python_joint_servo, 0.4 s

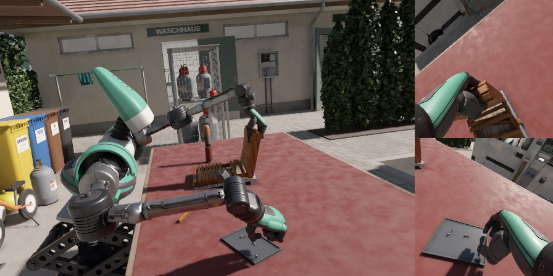R joints 72 89 -42 80 119 -69 -22, 556 -497 42, -8 30 -95, 97 25 0, 0, tips 18 36 107, 18 58 108, 6 44 74, -10 40 66, -22 40 59. L joints 133 -3 -84 30 92 -94 35, 685 -13 180, -39 -8 -92, -92 4 39, 0, tips 7 -35 122, 21 -51 123, 4 -49 121, -12 -54 120, -27 -70 109. Torso joints 64. Base. Camera 359 -1144 481, 12 97 -22, 99 -14 -9
right.servo_j([1.254, 1.552, -0.732, 1.395, 2.070, -1.197, -0.382])
right.gripper.move(0.000)
right.move_thumb(0.018, 0.036, 0.107)
right.move_index(0.018, 0.058, 0.108)
right.move_middle(0.006, 0.044, 0.074)
right.move_ring(-0.010, 0.040, 0.066)
right.move_little(-0.022, 0.040, 0.059)
left.servo_j([2.323, -0.054, -1.474, 0.526, 1.614, -1.648, 0.602])
left.gripper.move(0.000)
left.move_thumb(0.007, -0.035, 0.122)
left.move_index(0.021, -0.051, 0.123)
left.move_middle(0.004, -0.049, 0.121)
left.move_ring(-0.012, -0.054, 0.120)
left.move_little(-0.027, -0.070, 0.109)
torso.move(0.064)
base.move(0.000, 0.000, 0.000)

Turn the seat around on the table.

right.servo_j([1.254, 1.553, -0.732, 1.397, 2.071, -1.196, -0.382])
right.move_little(-0.022, 0.039, 0.059)
left.servo_j([2.324, -0.042, -1.475, 0.552, 1.609, -1.640, 0.607])
left.gripper.move(0.001)
left.move_thumb(0.013, -0.073, 0.102)
left.move_index(0.020, -0.041, 0.119)
left.move_middle(0.005, -0.037, 0.114)
left.move_ring(-0.012, -0.053, 0.119)
left.move_little(-0.027, -0.069, 0.109)
